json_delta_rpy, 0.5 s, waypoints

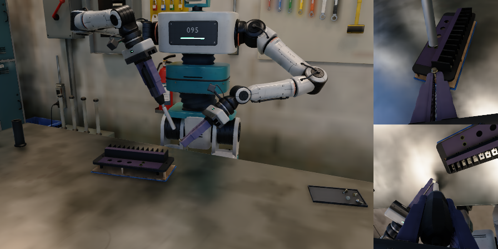R 458 -42 284, -10 39 -92, -55 -79 -27, 33. L 439 47 104, 42 -67 -61, -88 -47 -10, 4. Base. Camera 1460 332 495, -92 -25 -29, -26 97 0

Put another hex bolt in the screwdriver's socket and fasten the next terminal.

{"right": {"position": {"x": -1.3, "y": 9.5, "z": -8.3}, "rotation": {"roll": 1.0, "pitch": 1.0, "yaw": -1.5}, "grip": 0.00}, "left": {"position": {"x": -0.1, "y": 0.1, "z": 0.1}, "rotation": {"roll": 0.0, "pitch": 0.1, "yaw": 0.1}, "grip": 0.00}, "base": {"forward": 0.0, "left": -0.1, "turn_left": 0.0}}
